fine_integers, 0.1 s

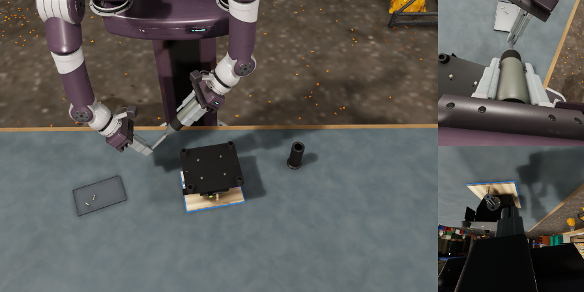R 435 -87 126, 7 64 -77, -98 -12 -19, 2. L 400 31 235, 21 -68 -70, -95 -30 1, 35. Base. Camera 1145 117 1101, -59 1 -81, 2 100 -1
43484,-8739,12614,-19326,16039,4999,166,40021,3149,23522,20479,-14933,8570,3519,0,0,0

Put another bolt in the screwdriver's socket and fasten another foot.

43396,-8525,12781,-19282,15969,5080,0,40027,3220,23697,20402,-14916,8604,2587,-4,6,-1
